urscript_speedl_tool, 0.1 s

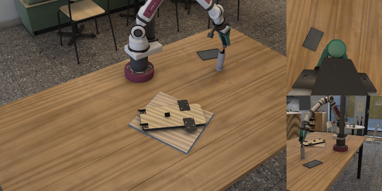R 454 863 1453, 41 87 29, 58 0 -81, 30. Camera 1045, 0 65 76, 100 0 0

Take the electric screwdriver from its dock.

speedl(in_tool([0.033, -0.004, -0.075, 0.00, 0.00, 0.00]), a=5)
rq_move(255)
